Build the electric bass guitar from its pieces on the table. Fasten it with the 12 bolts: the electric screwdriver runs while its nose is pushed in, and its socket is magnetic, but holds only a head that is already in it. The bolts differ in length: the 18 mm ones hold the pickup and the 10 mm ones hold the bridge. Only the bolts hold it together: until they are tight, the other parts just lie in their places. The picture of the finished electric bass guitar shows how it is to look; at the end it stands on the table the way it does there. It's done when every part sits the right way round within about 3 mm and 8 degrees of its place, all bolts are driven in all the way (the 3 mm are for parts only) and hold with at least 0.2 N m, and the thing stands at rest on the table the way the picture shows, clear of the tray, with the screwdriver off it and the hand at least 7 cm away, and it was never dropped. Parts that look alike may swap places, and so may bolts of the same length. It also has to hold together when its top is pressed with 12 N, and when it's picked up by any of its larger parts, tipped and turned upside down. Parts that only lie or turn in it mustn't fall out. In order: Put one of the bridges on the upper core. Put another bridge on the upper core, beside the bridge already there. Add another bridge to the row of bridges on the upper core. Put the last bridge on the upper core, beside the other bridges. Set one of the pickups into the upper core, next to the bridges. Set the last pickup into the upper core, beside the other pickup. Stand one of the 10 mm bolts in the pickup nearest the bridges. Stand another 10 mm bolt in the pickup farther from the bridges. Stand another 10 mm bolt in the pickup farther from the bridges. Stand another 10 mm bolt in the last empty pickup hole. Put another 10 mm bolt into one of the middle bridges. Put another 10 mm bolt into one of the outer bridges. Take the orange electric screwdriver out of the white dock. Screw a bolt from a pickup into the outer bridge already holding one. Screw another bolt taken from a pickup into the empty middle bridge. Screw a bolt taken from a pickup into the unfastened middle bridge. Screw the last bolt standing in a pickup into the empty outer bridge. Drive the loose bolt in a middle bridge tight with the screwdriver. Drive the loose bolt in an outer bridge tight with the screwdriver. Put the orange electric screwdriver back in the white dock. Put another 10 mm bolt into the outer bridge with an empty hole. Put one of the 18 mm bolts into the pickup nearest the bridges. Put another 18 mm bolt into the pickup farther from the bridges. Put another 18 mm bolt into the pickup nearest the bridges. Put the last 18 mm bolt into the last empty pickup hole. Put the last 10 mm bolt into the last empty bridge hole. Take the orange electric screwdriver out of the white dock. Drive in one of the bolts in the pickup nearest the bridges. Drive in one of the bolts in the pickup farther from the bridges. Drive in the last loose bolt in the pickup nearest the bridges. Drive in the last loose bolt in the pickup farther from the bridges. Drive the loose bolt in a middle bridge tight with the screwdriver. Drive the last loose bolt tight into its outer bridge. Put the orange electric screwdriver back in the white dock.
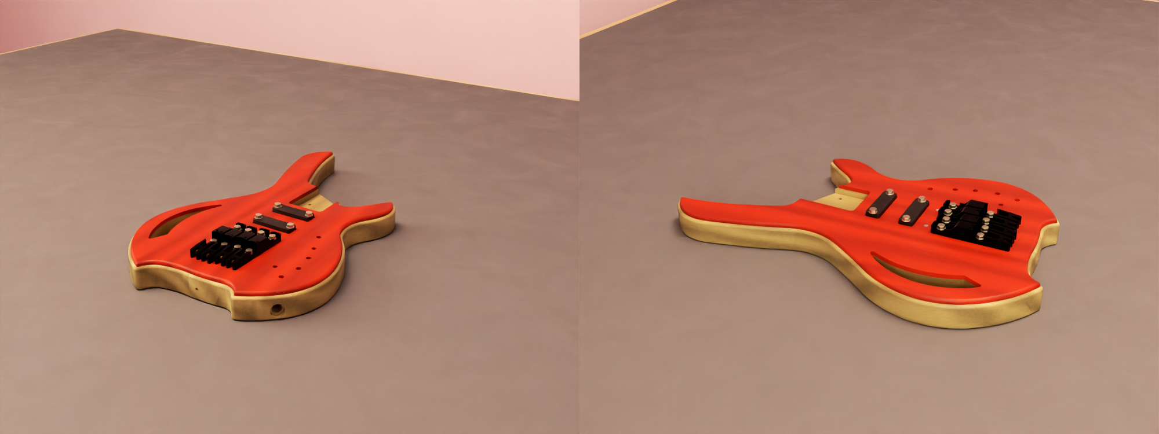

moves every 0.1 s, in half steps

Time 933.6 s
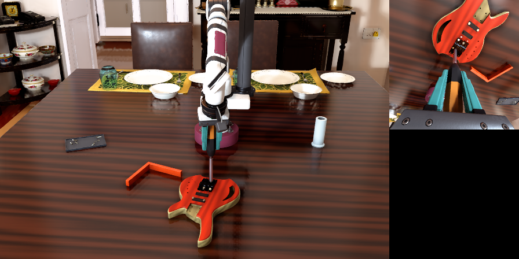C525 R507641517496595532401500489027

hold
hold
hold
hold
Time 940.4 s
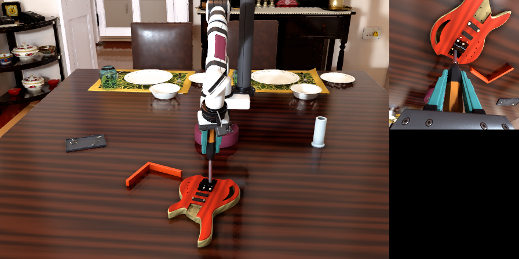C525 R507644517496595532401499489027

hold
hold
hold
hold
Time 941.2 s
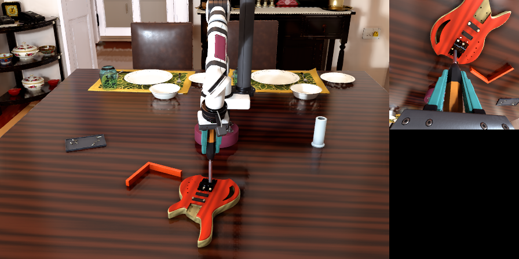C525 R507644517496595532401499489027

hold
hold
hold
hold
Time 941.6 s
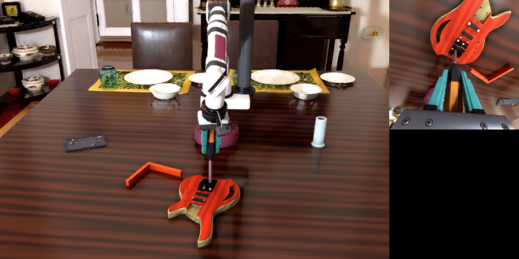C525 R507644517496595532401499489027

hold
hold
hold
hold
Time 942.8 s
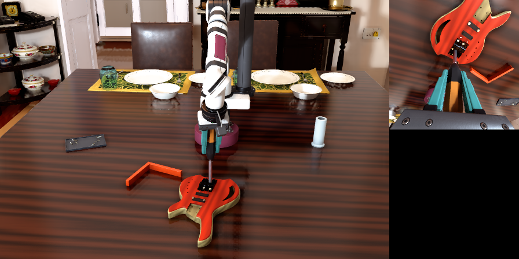C525 R507644517496595532401499489027

hold
R498508500
R498504500
R500500500498498500500
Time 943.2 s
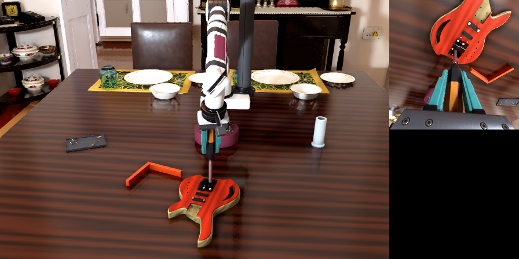C525 R506643517496595532401500489027

R500498500498494500500
R500496500498494500500
R500496500
R500494500
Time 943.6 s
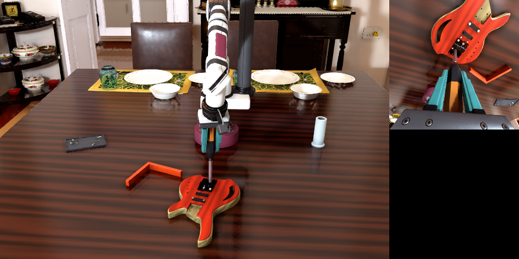C525 R506643517495595531401499486027

R500490500
R500484498
R500484500500502500500
R500484500500504500500
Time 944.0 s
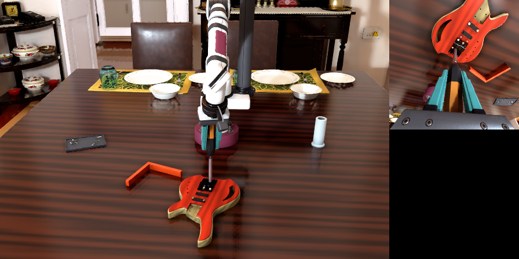C525 R506640517495595531401500487027

R500488500500504500500
R500492500502504500500
R500496500
hold
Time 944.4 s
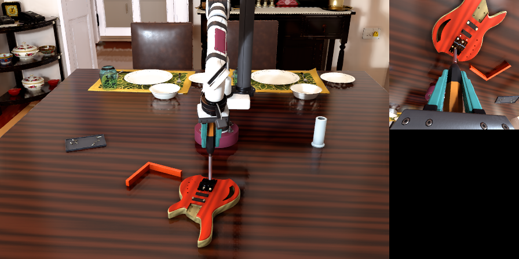C525 R506639517496595532401500489027

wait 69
R500498498
R495496493
R492494487
R484496474
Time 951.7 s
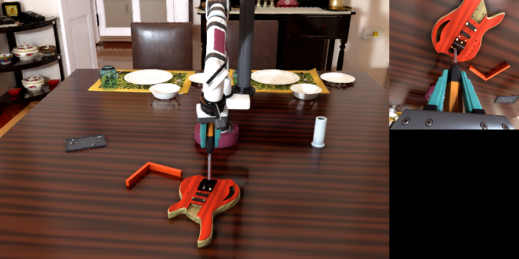C525 R506638515496595532401500489027

R475498463
R467498456
R467498452498500500500
R469500454
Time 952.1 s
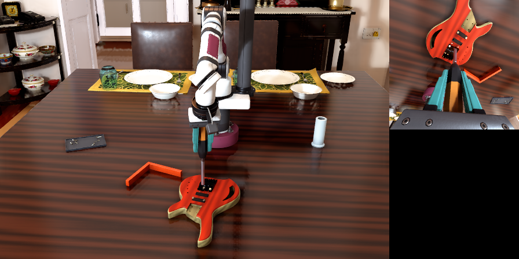C525 R500638507497595532401500489027

R472502458
R475504463
R480504471
R485508480
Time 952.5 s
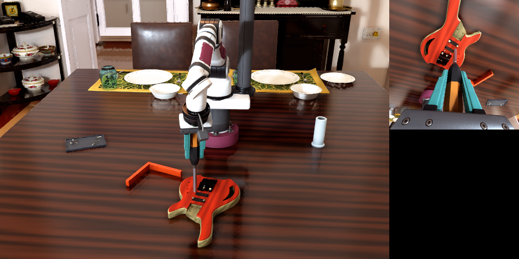C525 R494638499497595532401500489027

R492510489
R497510494
R500510498
R500508500
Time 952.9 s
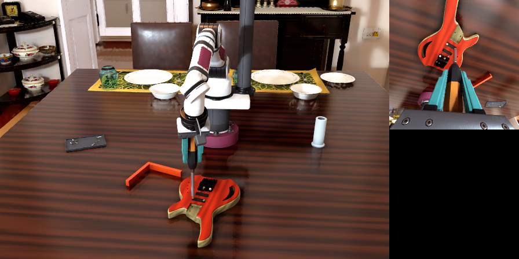C525 R493641498496595532401500489027

R502506500
R502506500
R500508500
R500508500
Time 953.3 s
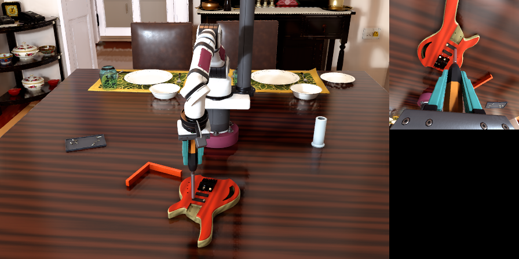C525 R494642498496595532401500489027

R500508500
R500508500
hold
R500504500
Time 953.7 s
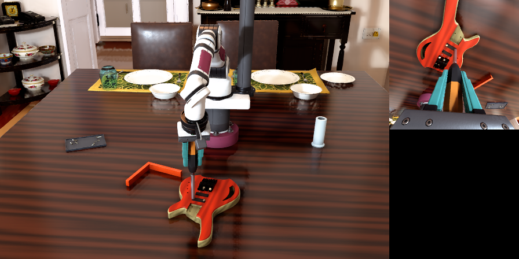C525 R493643498496595532401499489027

hold
R500500500
R500496498
R500496498
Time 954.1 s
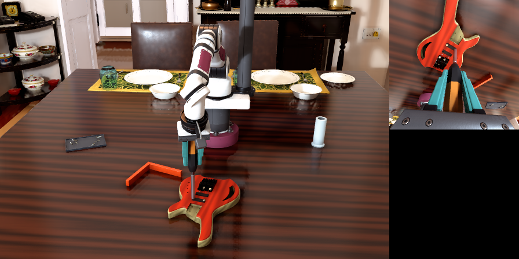C525 R493643498496595532401500489027

hold
hold
hold
hold
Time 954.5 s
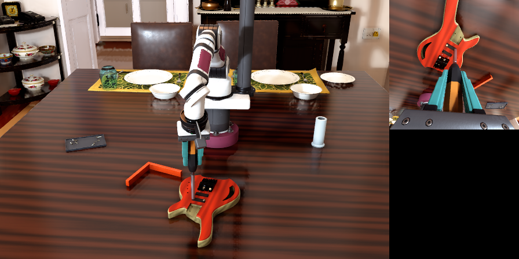C525 R493643497496595532401500489027

hold
hold
hold
hold
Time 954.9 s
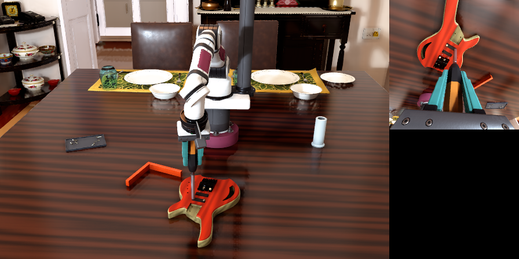C525 R493643497496595532401500489027

hold
hold
hold
hold
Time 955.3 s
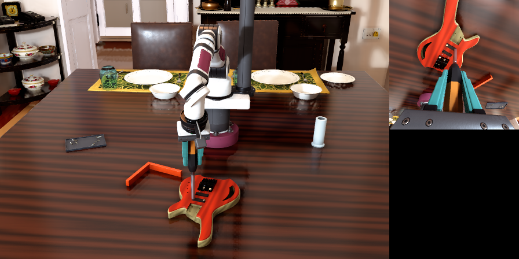C525 R493643497496595532401500489027

hold
hold
hold
hold
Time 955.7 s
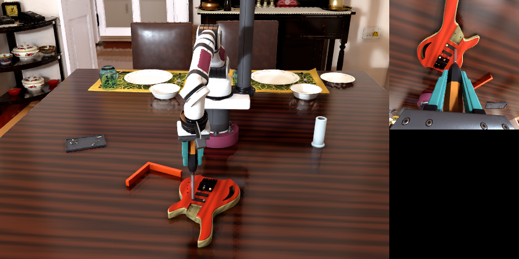C525 R493643497496595532401500489027

hold
hold
hold
hold
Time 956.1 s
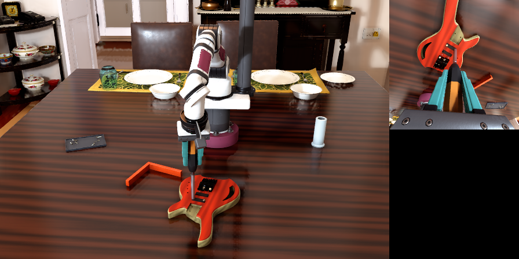C525 R493643497496595532401500489027

hold
hold
hold
hold
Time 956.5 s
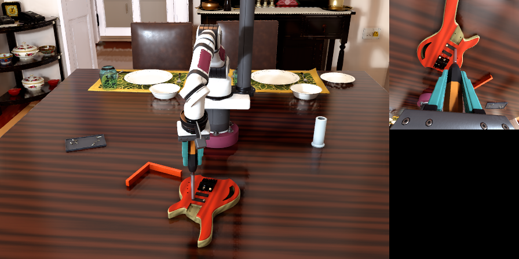C525 R493643497496595532401500489027

hold
hold
hold
hold
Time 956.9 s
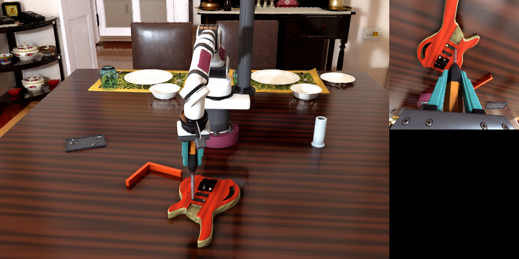C525 R493643497496595532401500489027

hold
hold
hold
hold
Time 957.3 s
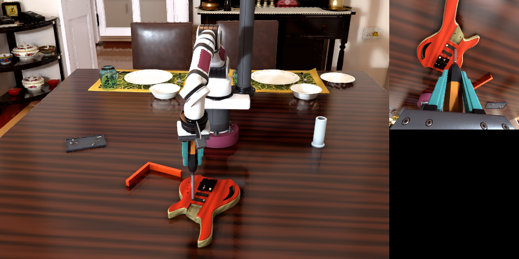C525 R493643497496595532401500489027

hold
hold
hold
hold
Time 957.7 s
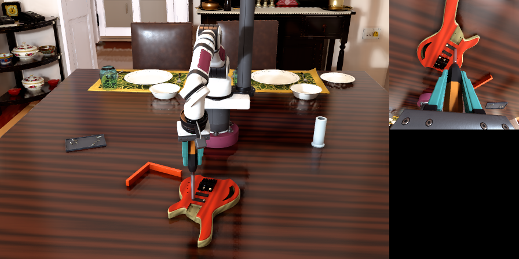C525 R493643497496595532401500489027

hold
hold
hold
hold
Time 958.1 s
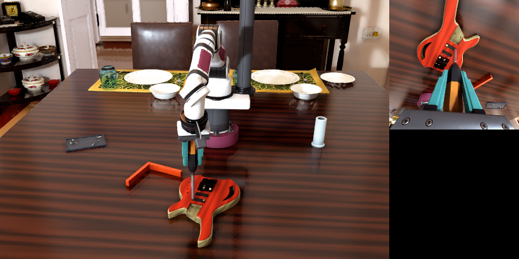C525 R493643497496595532401500489027

hold
R500494500
R500486500
R503474506
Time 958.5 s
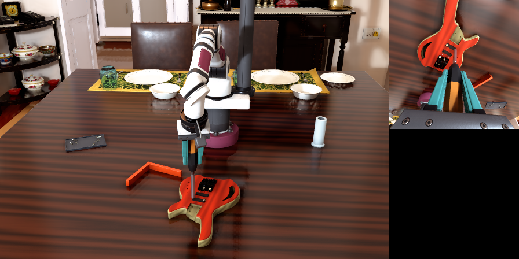C525 R493641497496595531401500489027

R508466515
R517468532
R527480549
R531490558
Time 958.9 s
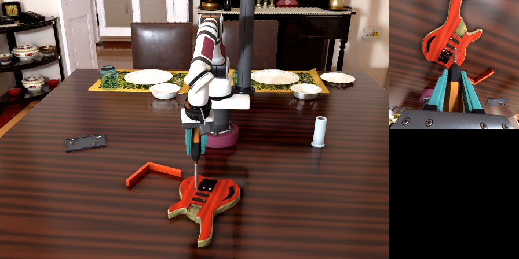C525 R497636503496595531401499489027

R529496561
R526500553
R523502545
R517508534
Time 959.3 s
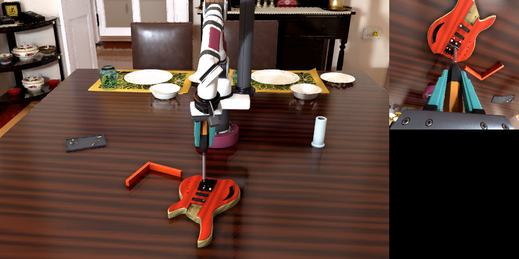C525 R502636515496595531401499489027

R511514519
R505514507
R502510502
R502506502
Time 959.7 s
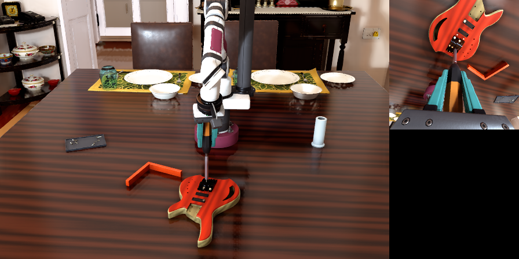C525 R504639517496595532401500489027

hold
R500500500
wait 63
R498500498
R498500498502500500500
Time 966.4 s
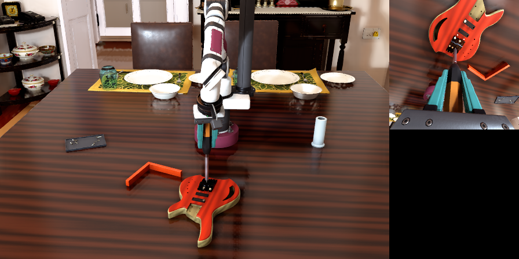C525 R504639517496595532401500489027

hold
R500502500
R500504500
R500506500
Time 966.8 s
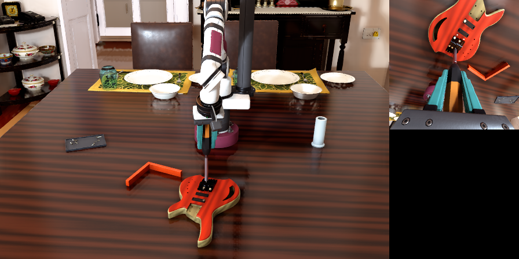C525 R503640517497595532401500489027

R500506500
R500506500
hold
hold
